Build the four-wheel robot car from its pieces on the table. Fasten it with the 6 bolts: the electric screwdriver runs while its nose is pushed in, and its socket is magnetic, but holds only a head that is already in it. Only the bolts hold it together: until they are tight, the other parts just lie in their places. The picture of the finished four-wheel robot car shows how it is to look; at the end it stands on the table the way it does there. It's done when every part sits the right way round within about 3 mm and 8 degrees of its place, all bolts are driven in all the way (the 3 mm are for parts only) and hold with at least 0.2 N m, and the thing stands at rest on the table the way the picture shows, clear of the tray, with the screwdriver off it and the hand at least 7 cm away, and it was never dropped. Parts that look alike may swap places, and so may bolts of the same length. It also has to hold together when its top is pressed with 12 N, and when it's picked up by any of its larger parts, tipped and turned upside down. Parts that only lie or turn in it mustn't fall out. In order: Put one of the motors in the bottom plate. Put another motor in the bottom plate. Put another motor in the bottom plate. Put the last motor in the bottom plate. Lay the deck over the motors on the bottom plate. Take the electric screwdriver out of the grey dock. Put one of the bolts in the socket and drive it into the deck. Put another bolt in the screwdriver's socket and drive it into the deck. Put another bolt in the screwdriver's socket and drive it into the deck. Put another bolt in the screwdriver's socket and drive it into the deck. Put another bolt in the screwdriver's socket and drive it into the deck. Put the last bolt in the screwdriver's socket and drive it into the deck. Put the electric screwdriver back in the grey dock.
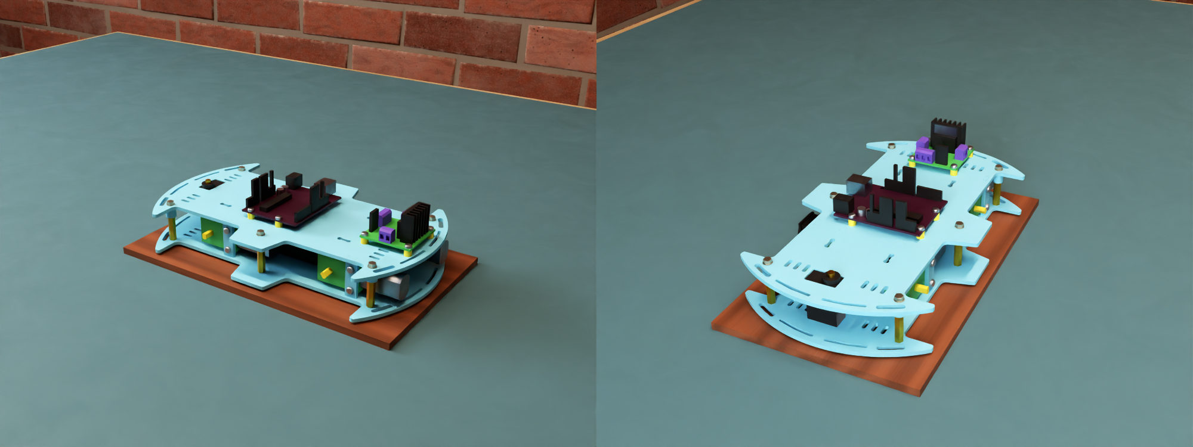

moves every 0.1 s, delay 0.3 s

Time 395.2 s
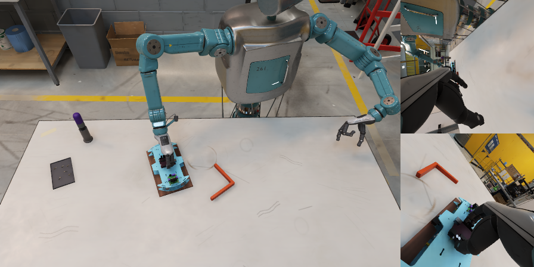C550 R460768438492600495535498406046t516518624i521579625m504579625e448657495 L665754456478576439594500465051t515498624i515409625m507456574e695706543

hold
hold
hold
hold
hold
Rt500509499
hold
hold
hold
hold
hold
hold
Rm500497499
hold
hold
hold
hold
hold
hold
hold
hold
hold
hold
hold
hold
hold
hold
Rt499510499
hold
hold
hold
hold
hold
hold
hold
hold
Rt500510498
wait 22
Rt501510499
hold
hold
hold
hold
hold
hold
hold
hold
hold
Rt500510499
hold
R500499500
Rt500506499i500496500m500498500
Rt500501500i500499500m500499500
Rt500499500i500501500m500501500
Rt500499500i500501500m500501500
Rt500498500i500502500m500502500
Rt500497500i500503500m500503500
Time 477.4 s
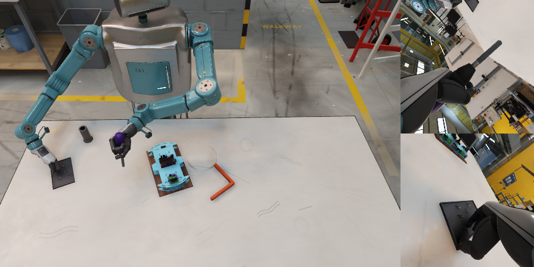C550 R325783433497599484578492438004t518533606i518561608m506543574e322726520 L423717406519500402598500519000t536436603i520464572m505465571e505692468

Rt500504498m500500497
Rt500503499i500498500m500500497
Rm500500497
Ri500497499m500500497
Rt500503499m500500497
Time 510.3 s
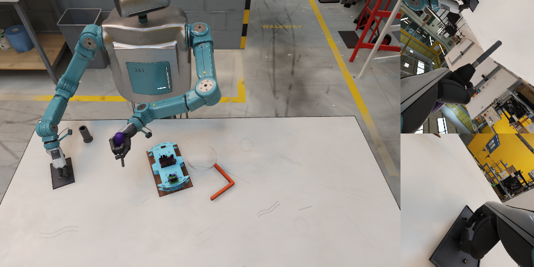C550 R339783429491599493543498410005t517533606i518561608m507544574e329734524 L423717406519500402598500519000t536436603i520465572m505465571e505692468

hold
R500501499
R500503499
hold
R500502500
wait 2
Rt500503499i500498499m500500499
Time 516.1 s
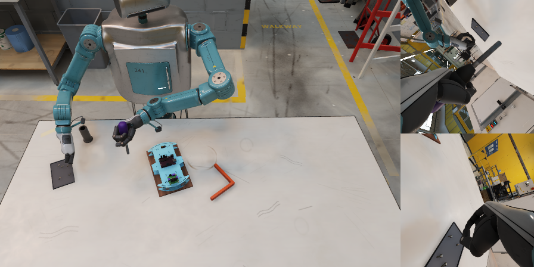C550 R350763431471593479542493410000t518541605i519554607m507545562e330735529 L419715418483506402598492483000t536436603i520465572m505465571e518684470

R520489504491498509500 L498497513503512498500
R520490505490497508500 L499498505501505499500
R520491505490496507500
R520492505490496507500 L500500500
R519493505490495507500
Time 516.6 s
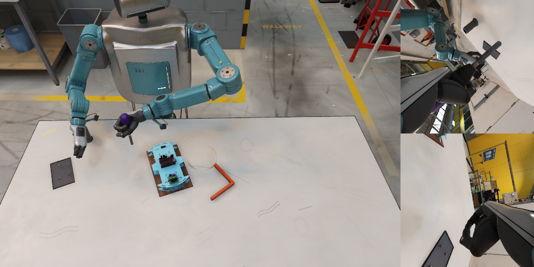C550 R361755433456581462546485413000t518541605i519554607m507545562e336740531 L416714428454513412587488452000t536436603i519465572m505465571e526679472

R518494505490494506500
R517496505490494506500
R517497505490494506500
R516498505491493505500 Lm501493481
R515499504491492505500
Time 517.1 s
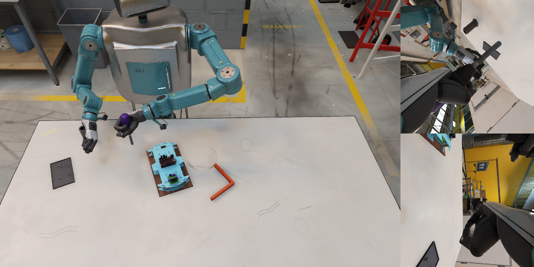C550 R370751435451569446555476420000t518541605i519554607m507545562e340743538 L416714428454513412587488452000t536436603i519465572m505465571e526680472

R515499504491492505500 Li503489483
R515498505491492504500
R516498505492492504500
R516499505492491504500
R516500504492490504500
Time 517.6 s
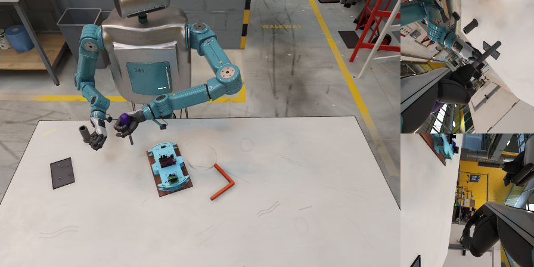C550 R379749437454552428568468434000t518541605i519554607m507545562e342743545 L416714428454513412587488452000t536436603i520465572m506465571e526680472

R515500504492490504500
R514500503493490504500 Li502489482
R513500503494490504500
R513501504494489504500
R514501504494489504500
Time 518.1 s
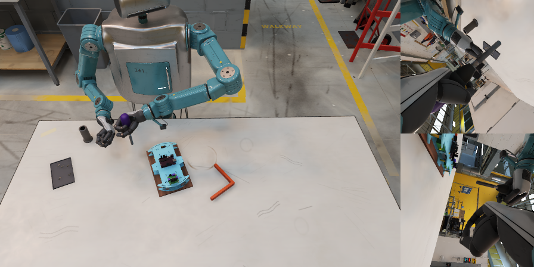C550 R388748439465537414580465452000t518541605i519554607m507545562e343743550 L416714428454513412587488452000t536436603i520465572m506465571e526680472

R514500503495489503500 L500499500
R513502503495488503500
R513503503495488504500 Li501489482m500493481
R513504503496489504500
R513503503496489504500
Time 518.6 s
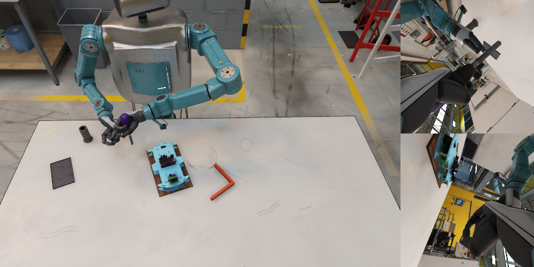C550 R396747441481526405590467472000t518541605i519554607m507545562e341742552 L416714428454513412587488452000t536436603i520465572m506465571e526680472

R514503503496488504500
R514505503497488505500
R514506503497488505500
R513507502498488505500
R514507502498488505500
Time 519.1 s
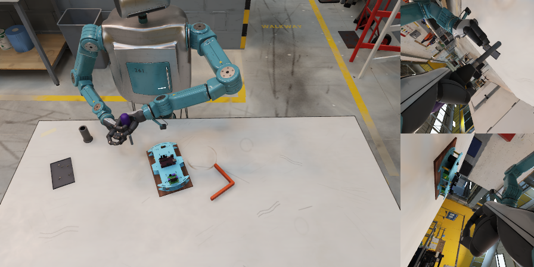C550 R404749443500517401596472495000t518541605i519554607m507545562e338741549 L416714428454513412587488452000t536436603i519465572m505465571e526680472

R514508502499488505500 Li502489483
R514508502499488505500
R513508502499488505500
R513508502499488505500
R513509502500489506500
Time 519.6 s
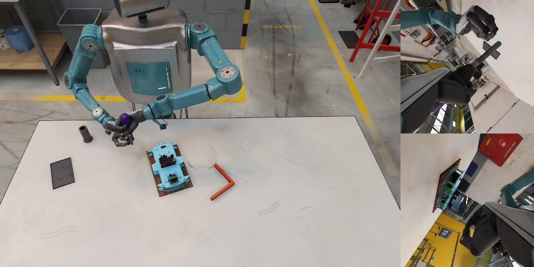C550 R412753444519514403597481517000t518541605i519554607m507545562e333738541 L416714428454513412587488453000t536436603i519465572m505465571e526680472

R514509502500489506500
R514509502500488506500
R513510502500488506500
R512510502500488506500
R513509503500489505500
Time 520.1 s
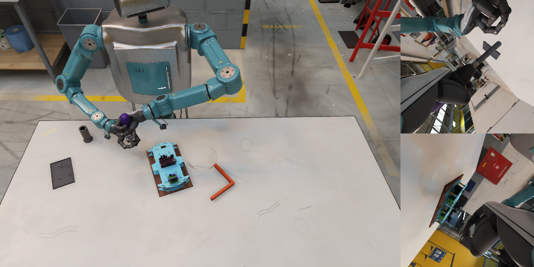C550 R420758446538515409593491537000t518541605i519554607m507545562e329735530 L416714428454513412587488453000t536436603i519465572m505465571e526679472

R509506502500492504500
hold
hold
Li503489483
hold
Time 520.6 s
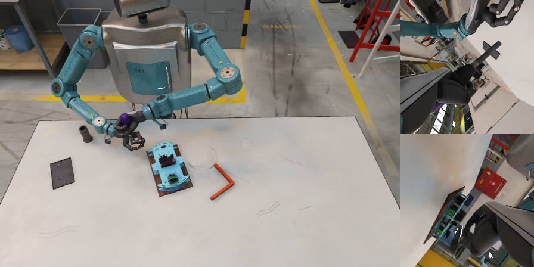C550 R426762447552519416585500553000t518541605i519554607m507545562e328731519 L416714428454513412587488453000t536436603i519465572m505465571e526679472

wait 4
R499496498
R498489493 Li502489483
R497482489
R496479487
R497479488
R498480491
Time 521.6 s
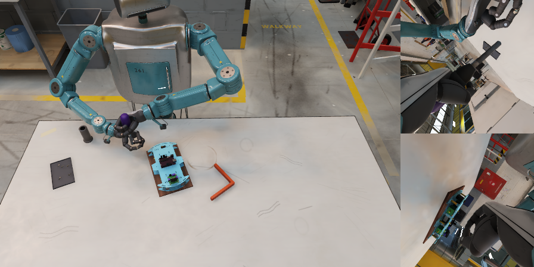C550 R426761447552519417585500553000t518541605i519554607m507545562e327730516 L416714428454513412587488452000t536436603i520465572m505465571e526680472

R499484495 Lm501493481
R499491498
hold
hold
Li501489482
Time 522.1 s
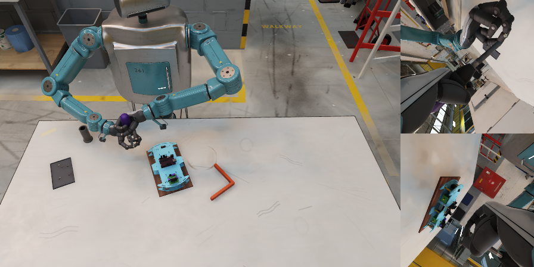C550 R424750441552519417585500553000t518541605i519554607m507545562e323723509 L416714428454513412587488453000t536436602i520465572m505465571e526680472

hold
hold
hold
hold
hold
hold
Lm500493481
Li502489483
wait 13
R501500499501499504500 L500500501501501499500
R500500498502498507500 L500501501501502499500
R499499498502498507500 L500501500500503500500i503489483
R499500500501498504500 Lm501493481
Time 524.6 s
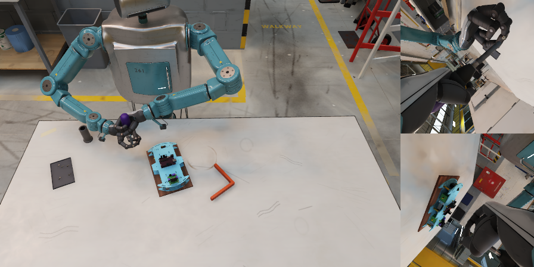C550 R424749441552520417585500553000t518541605i519554607m507545562e323722509 L416714428454513412587488452000t536436603i519465572m505465571e526680472

R499499500501499502500 L500499501
hold
hold
L500500500
Li502489483
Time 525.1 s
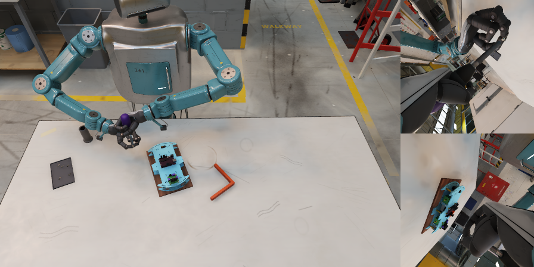C550 R424749440552526419583506555000t518541605i519554607m507545562e321713501 L416714428451512414586487450000t536436602i520465572m506465571e526681473

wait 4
Lm500493481
Ri501496499
hold
hold
Li501489483
Ri500497498
Rt501505497
